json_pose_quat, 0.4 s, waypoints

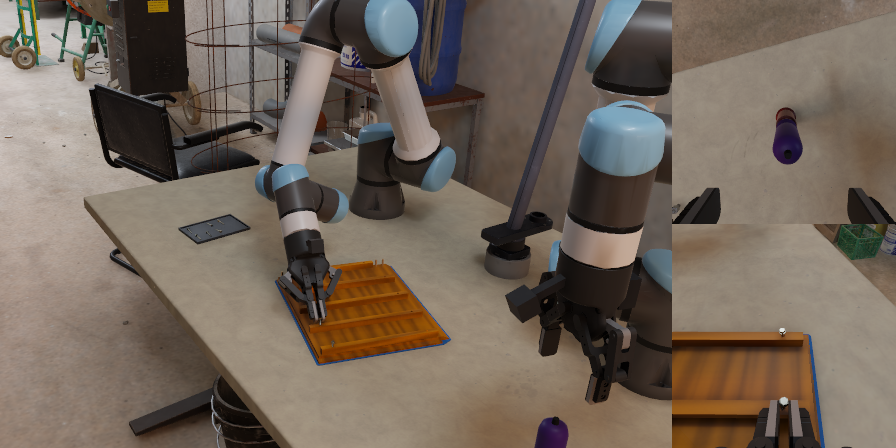R 507 -10 806, 19 71 -68, 97 -25 0, 6. L 543 581 1056, 1 0 -100, -26 -97 0, 85. Camera 1157 989 1547, -51 -75 -43, -83 55 4
{"right": {"position": [0.507, -0.010, 0.806], "rotation": [0.244, -0.725, -0.559, -0.318], "gripper": 0.006}, "left": {"position": [0.543, 0.581, 1.056], "rotation": [0.000, -0.992, 0.130, -0.003], "gripper": 0.085}}

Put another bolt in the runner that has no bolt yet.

{"right": {"position": [0.507, -0.010, 0.804], "gripper": 0.016}, "left": {"rotation": [-0.002, -0.992, 0.130, 0.001]}}
